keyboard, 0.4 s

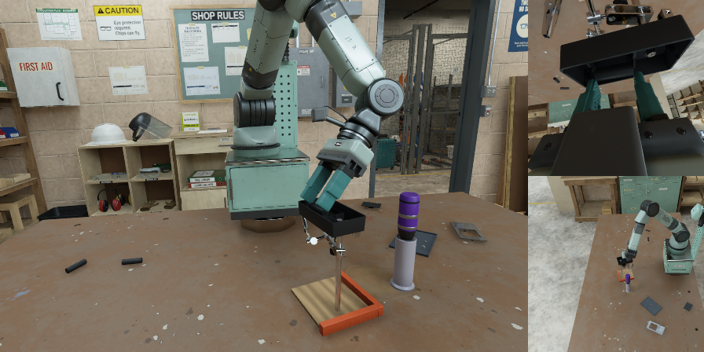R 92 173 504, -58 77 -27, 35 -6 -93, 48. Camera 391, -1 24 97, 100 4 0

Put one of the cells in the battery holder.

> d1 f5 s1 i2 j1 x10
